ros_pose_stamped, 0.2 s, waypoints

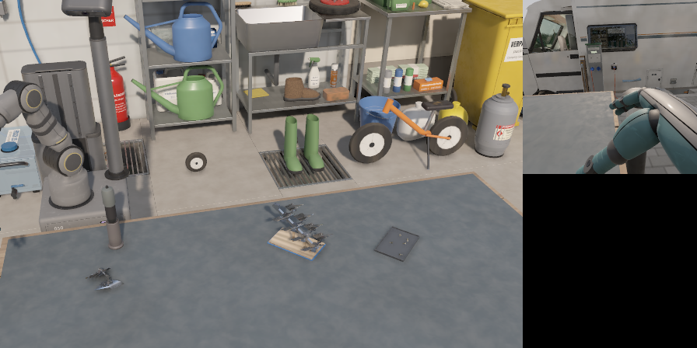R 512 -165 986, 38 67 -64, 91 -39 14, 81, tips 13 -11 103, 18 89 104, 4 90 105. Base. Camera 1741 211 1843, -82 23 -52, 26 97 1
pose: {position: {x: 0.5115, y: -0.1651, z: 0.9858}, orientation: {x: -0.738, y: -0.522, z: -0.386, w: 0.180}}
gripper: {position: 0.0806}
thumb: {thumb_x: 0.0129, thumb_y: -0.0109, thumb_z: 0.1031}
index: {index_x: 0.0182, index_y: 0.0888, index_z: 0.1043}
middle: {middle_x: 0.0036, middle_y: 0.0896, middle_z: 0.1050}
base: {forward: 0.0000, left: 0.0000, turn_left: 0.000}

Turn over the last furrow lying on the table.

pose: {position: {x: 0.5089, y: -0.1413, z: 0.9730}, orientation: {x: -0.665, y: -0.602, z: -0.407, w: 0.176}}
thumb: {thumb_x: 0.0128, thumb_y: -0.0108, thumb_z: 0.1033}
index: {index_x: 0.0182, index_y: 0.0889, index_z: 0.1047}
middle: {middle_x: 0.0035, middle_y: 0.0900, middle_z: 0.1057}
